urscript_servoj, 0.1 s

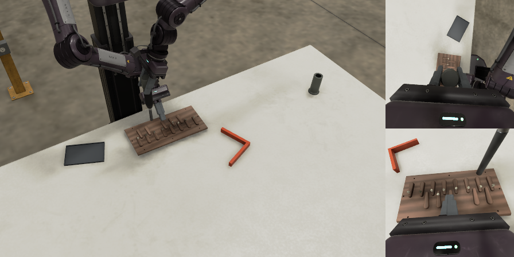R joints 50 8 -129 86 0 -78 -50, 361 9 46, 70 -3 -71, -4 -100 0, 0. L joints 88 20 -105 103 -53 1 82, 404 -68 274, -5 -39 -92, -100 0 5, 34. Torso joints 885. Base. Camera 1350 -427 1148, -59 34 -74, 50 86 0
servoj([0.8707, 0.1406, -2.2560, 1.4949, 0.0085, -1.3594, -0.8702]) # right
rq_move(255) # right
servoj([1.5397, 0.3566, -1.8303, 1.7897, -0.9318, 0.0171, 1.4259]) # left
rq_move(175) # left
set_torso([0.885])
set_base([0.000, 0.000, 0.0000])

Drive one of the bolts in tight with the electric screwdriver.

servoj([0.8694, 0.1394, -2.2562, 1.4913, 0.0090, -1.3583, -0.8701]) # right
servoj([1.5155, 0.2623, -1.8277, 1.7155, -0.8972, 0.0337, 1.3256]) # left
rq_move(255) # left
set_base([0.000, 0.000, -0.0006])
